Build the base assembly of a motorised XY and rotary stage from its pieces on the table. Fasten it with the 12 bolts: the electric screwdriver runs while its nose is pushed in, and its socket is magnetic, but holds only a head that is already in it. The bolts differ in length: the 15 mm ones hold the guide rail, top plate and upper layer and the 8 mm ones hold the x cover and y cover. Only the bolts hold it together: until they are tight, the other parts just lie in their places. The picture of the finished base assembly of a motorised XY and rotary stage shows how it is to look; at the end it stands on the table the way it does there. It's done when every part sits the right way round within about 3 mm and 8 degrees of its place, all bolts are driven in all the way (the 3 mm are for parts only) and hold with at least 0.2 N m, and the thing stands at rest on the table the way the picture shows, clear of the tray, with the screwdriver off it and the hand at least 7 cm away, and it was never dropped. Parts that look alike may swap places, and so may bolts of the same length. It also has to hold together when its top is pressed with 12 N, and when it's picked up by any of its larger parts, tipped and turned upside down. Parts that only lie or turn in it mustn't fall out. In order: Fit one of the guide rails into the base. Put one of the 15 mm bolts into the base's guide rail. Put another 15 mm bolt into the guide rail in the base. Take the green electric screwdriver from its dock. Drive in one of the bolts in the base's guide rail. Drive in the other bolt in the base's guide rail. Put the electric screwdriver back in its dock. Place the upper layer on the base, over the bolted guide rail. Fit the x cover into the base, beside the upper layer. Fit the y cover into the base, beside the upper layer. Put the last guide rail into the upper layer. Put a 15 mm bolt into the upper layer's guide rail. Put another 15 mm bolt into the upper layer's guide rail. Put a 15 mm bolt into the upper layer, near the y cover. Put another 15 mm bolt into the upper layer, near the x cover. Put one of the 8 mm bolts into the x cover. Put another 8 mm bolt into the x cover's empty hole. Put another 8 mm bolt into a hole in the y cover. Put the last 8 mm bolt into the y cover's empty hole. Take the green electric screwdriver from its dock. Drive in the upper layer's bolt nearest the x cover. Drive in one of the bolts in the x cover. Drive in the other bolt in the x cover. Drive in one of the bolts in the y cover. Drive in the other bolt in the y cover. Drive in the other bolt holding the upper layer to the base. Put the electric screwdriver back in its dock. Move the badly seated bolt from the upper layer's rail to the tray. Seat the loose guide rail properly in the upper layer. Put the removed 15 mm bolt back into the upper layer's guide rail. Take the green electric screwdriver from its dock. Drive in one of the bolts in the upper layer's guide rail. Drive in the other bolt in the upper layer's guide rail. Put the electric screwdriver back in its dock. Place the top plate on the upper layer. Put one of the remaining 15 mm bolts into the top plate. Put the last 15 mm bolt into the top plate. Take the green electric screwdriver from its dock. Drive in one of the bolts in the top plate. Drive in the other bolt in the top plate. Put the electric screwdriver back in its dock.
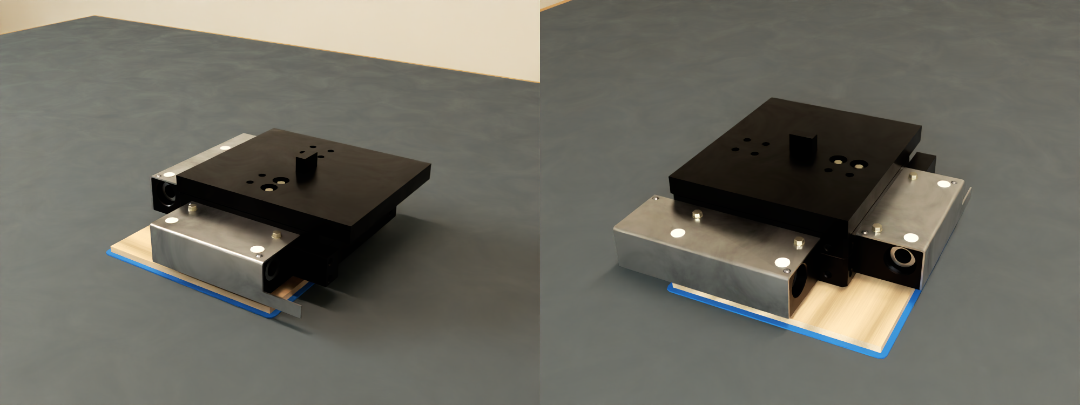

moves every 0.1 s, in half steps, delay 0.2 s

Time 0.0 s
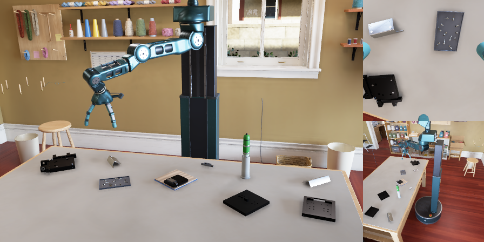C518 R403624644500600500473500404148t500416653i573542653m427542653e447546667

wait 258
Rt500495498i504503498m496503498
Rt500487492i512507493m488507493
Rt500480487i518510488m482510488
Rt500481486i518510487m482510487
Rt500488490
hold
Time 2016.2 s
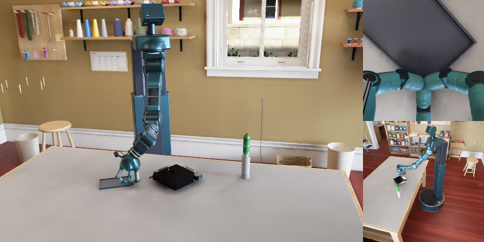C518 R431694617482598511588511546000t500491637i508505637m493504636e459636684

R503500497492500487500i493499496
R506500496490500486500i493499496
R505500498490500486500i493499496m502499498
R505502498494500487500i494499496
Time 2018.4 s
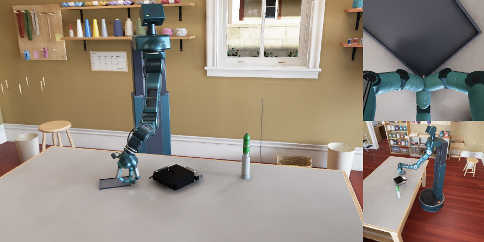C518 R433693615500600500589500545000t500492636i507504636m492505637e455640689

Ri498500500
Ri498500499m502499497
Rt500501500i498500500m502499498
Rt500501500i499500500m501500499
Rt500499500i501500500m499500500
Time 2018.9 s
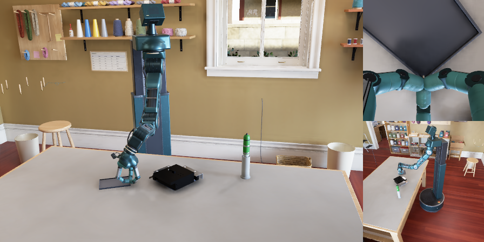C518 R433693615499600500589500545001t500492636i507504636m492505637e455640689

Rt500498500i501501500m499501500
R500504500i502501500m498501500
hold
Rt500498501i502501501m498501500
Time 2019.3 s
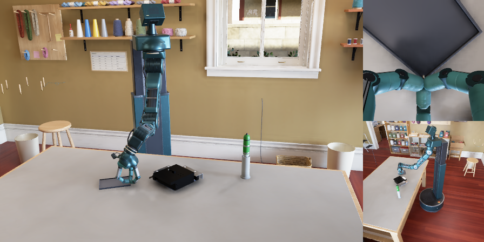C518 R433693615500600500589500545002t500491636i508505636m491505637e455640689

R500502500t500497501i502501501
Ri502501501
Rt500499500i502501501
Ri502501502
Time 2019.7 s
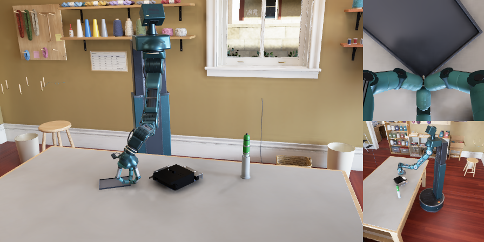C518 R433693615500600500589500545006t500489636i509505635m489506637e455640689

Rt500501500i502501502
hold
hold
hold
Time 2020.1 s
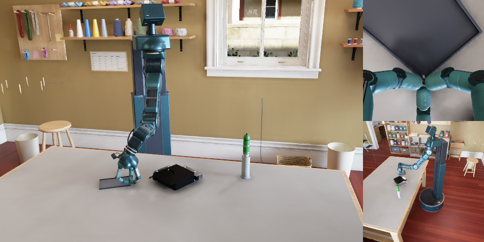C518 R433693615500600500589500545007t500489636i510506636m489506637e455640689

R500504500
hold
R500506500
hold
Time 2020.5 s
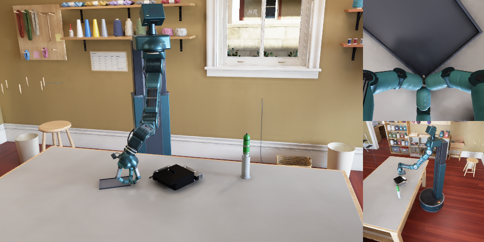C518 R433693615499600500589500545007t500489636i510506636m489506637e455640689

hold
Ri502501503
hold
hold
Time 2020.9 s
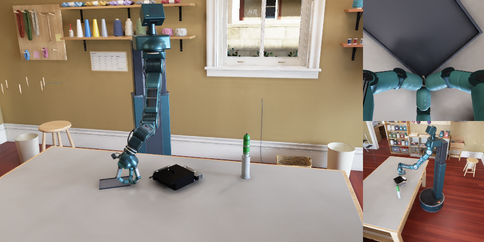C518 R433693615499600500589500545007t500489636i510506635m489506637e455640689

hold
Rt500502500m503498499
Rt500505500i501501501m505497499
hold
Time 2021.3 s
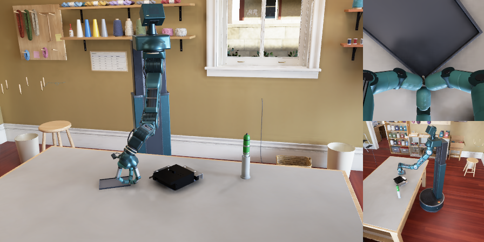C518 R433693615499600500589500545007t500489636i510506636m489506637e455640689

Rt500502500m504497500
Rt500501499i499499500m502499498
Rt500503497i496498498m504498496
hold
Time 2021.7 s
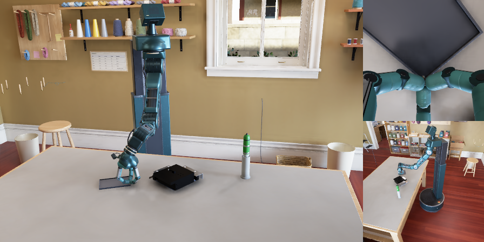C518 R433693615499600500589500545002t500492637i511506635m493504637e455640689

Rt500502499i496498499
hold
R500500500
R499498502i496498498
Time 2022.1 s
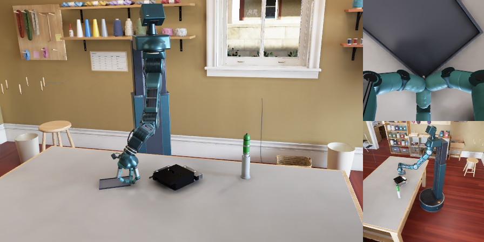C518 R433693615499600500589500545000t500493635i510506635m494504636e455640689

R499494502
R497490501
R497486501m503498498
R497486503
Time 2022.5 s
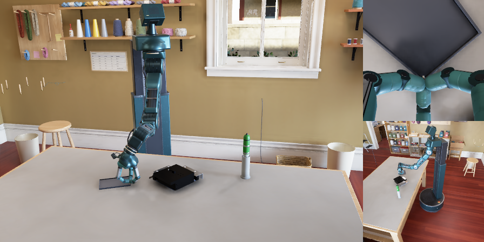C518 R433693616500600500589500545000t500493636i510506635m494504636e455640689

R497492501
hold
Ri496498497
hold
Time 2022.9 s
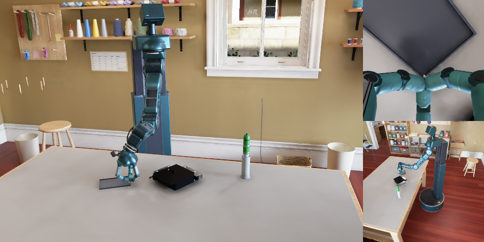C518 R433691616500600500589500545000t500493636i510506635m494504636e455640689

hold
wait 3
R497502501i495497497
R495506502
R494510504
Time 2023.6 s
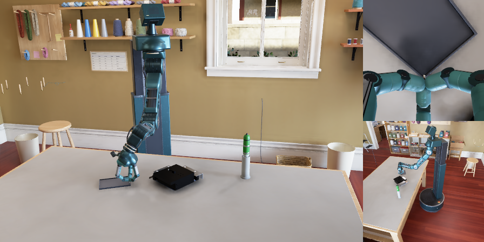C518 R433691616500600500589500545000t500493636i510506635m494504636e455640689

R494510506
R494508506
R492508504
R495506502
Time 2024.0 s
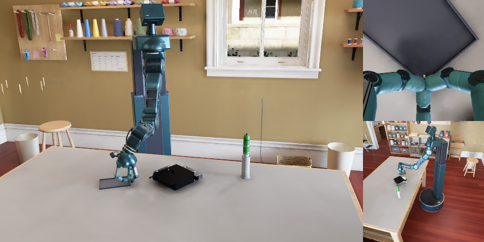C518 R431692617500600500589500545000t500493636i509505635m494504636e455640690

hold
hold
hold
Ri495497496
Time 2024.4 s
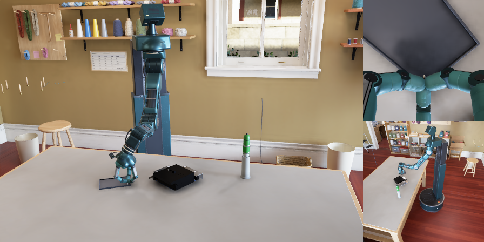C518 R430693617500600500589500545000t500493636i509505635m494504636e454641691

Rt500501500
Rm502499498
Ri498499499m501499499
Rt500499500i501500500m499500500
hold
Rt500498500i502501500m498501500
Rt500497500i503502500m498501500
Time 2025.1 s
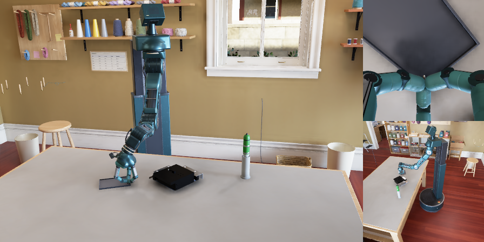C518 R430693617500600500589500545001t500493636i510506635m493504636e454641691

Rt500495500i504502500m496502500
Rt500494500i505503501m495503500
Ri502501501m496502500
Rt500498501i500500501
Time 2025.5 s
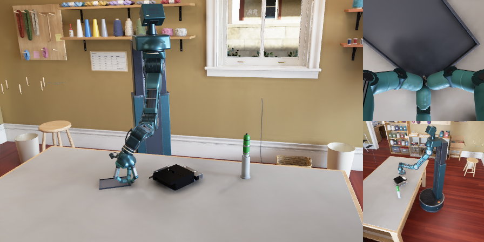C518 R430693617500600500589500545008t500489636i513507635m490506636e454641691

Rt500498501m498501500
R500498500
R500494500
R500492500t500494500i505503500m494503500
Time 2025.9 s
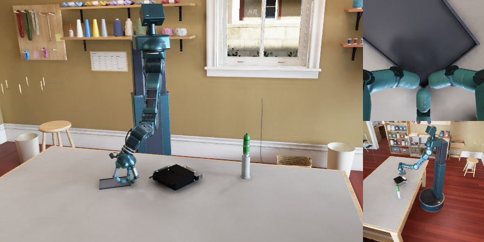C518 R430693617500600500589500545014t500485637i514508636m487508636e454641691

R500492500t500493500i506504500m494504500
hold
hold
hold
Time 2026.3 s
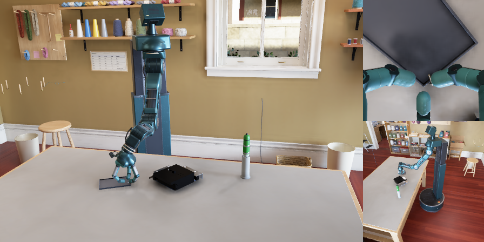C518 R430692617500600500589500545026t500478637i518511636m482511636e454641691

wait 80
R500498500i499500500
R504492501499500504500
R506484502498498512500t500502500i498499500m502499500
R511484504497498520500t500503499i498499499m503498499
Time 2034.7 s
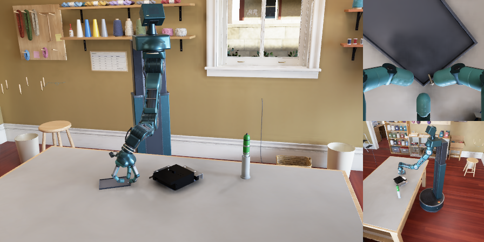C518 R430692617499600500589501545029t500477637i520511636m480511636e454641691

R515488505495498526500t500506497i493496496m507496496
R518496504496498530500t500510494i488493491m513493491
R516504503496498530500t500514491i483490487m517490487
R510516501497498522500t500510495i488493492m512493492
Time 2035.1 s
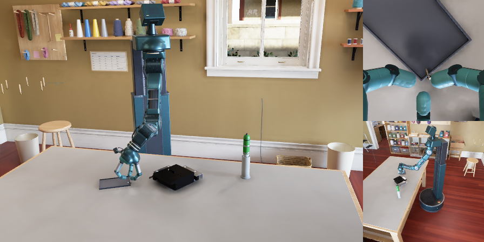C518 R432689618485599497587515546019t500482635i515509634m485509634e458643693

R506526502498500512500t500493506i508505508m492505508
R501522503
hold
hold
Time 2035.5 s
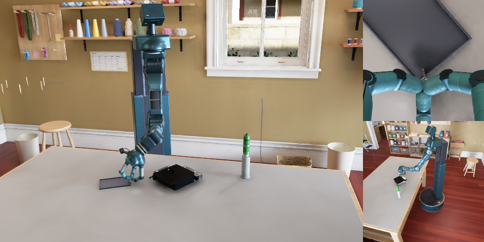C518 R434692618471596495584528547007t500487633i510506632m491505632e462645695

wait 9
Rt500503500i498499500m502499500
R500502500t500501500i499500500m501499500
R500504500t500503498i497498498m503498498
R500506500m503498498
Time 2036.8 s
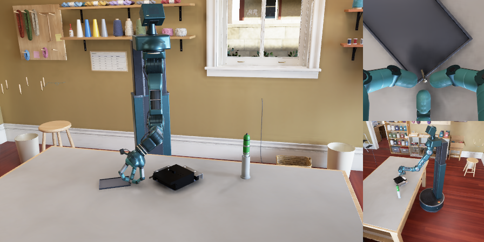C518 R434693618471596495584527546017t500483637i515509636m485508637e462645695

R500508500t500502499
R500508500
R500508500t500501500i499499500
hold
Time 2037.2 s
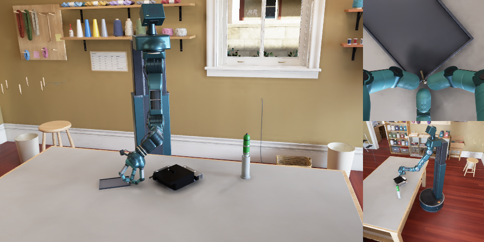C518 R434694618471596495584527546012t500485635i513507634m488507635e462645695

R501504498
R502502501t500501500m501499500
R505500504i499499500
R505500504501500498500
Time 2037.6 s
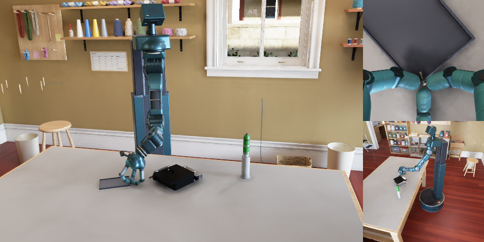C518 R434695618472596495584527546011t500486635i512507634m489507635e462645695

R505500504502500494500t500501500
R503500503501500492500m501499500
R503500503501500492500t500501500
Ri499499500
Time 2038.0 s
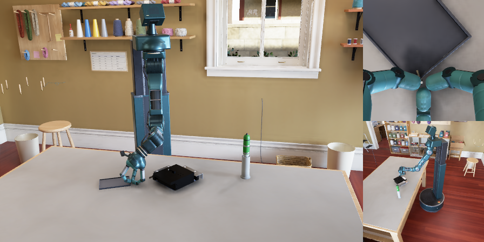C518 R435695619474596496585525547008t500487635i511506634m490506635e462645696

R500498500501500496500t500501500
R503498503502500488500m501499500
R508498507503500478500t500501500
R509498510505500472500
